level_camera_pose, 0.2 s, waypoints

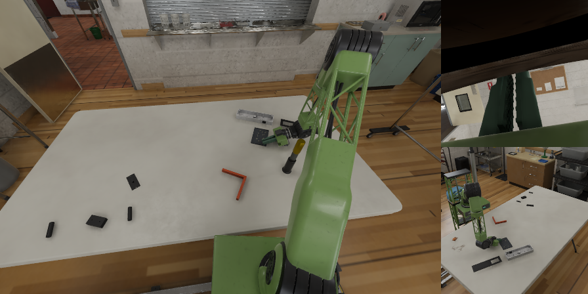R 251 736 703, -91 41 -6, 7 0 -100, 6. Base. Head 2 48. Camera 747, 0 74 67, 100 0 0
R563684426409541494507500400006 B500500500 E500500

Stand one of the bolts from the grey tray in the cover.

R563681427410543494507500400000
